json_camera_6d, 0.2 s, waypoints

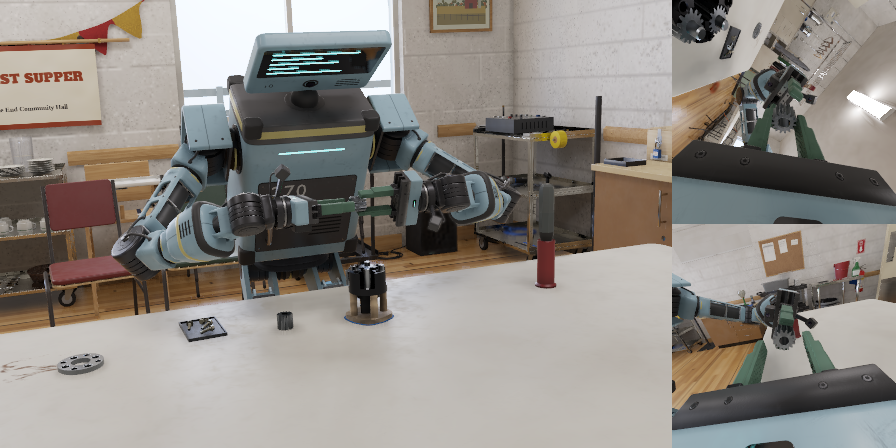R 17 -40 1480, 95 -10 30, 31 14 -94, 50. L 58 -45 1493, -95 11 -29, 6 -85 -52, 31. Base. Camera 1247, -5 -98 -20
{"right": {"position": [0.017, -0.040, 1.480], "rotation": [-0.056, -0.985, -0.166, 0.310, 0.141, -0.940], "gripper": 0.050}, "left": {"position": [0.058, -0.045, 1.493], "rotation": [0.305, 0.513, -0.803, 0.065, -0.852, -0.519], "gripper": 0.031}, "base": [0.000, 0.000, 0.000]}

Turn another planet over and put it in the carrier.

{"right": {"position": [0.020, -0.040, 1.481], "rotation": [-0.055, -0.985, -0.166, 0.309, 0.142, -0.940], "gripper": 0.050}, "left": {"position": [0.055, -0.044, 1.492], "rotation": [0.307, 0.513, -0.802, 0.064, -0.852, -0.520], "gripper": 0.000}, "base": [0.000, 0.000, 0.000]}
